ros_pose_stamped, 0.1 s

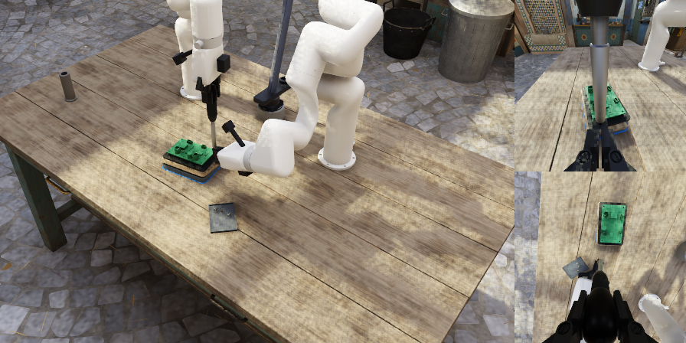R 409 105 1102, 0 -1 -100, -97 -24 0, 34. L 410 128 901, -8 -93 -37, -100 8 0, 3. Camera 1283 988 1878, -59 -48 -65, -63 77 0
right_pose: {position: {x: 0.4089, y: 0.1047, z: 1.1017}, orientation: {x: 0.789, y: -0.615, z: 0.002, w: 0.002}}
right_gripper: {position: 0.0339}
left_pose: {position: {x: 0.4105, y: 0.1282, z: 0.9014}, orientation: {x: 0.560, y: -0.610, z: 0.380, w: 0.412}}
left_gripper: {position: 0.0026}

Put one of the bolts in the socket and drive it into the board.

right_pose: {position: {x: 0.4089, y: 0.1046, z: 1.1037}, orientation: {x: 0.789, y: -0.615, z: -0.001, w: -0.003}}
right_gripper: {position: 0.0104}
left_pose: {position: {x: 0.4106, y: 0.1281, z: 0.9014}, orientation: {x: 0.560, y: -0.610, z: 0.381, w: 0.412}}
left_gripper: {position: 0.0000}
